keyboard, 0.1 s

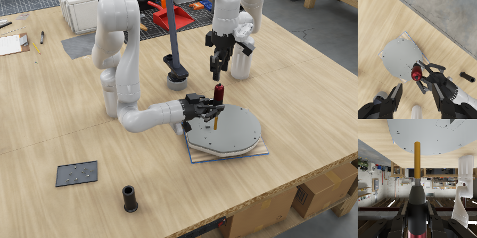R 127 746 892, 89 17 42, -43 0 90, 33. L 134 603 896, 0 100 0, -49 0 -87, 59. Camera 1741, 0 67 74, 100 0 0

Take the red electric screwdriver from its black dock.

R> x13 L> f6
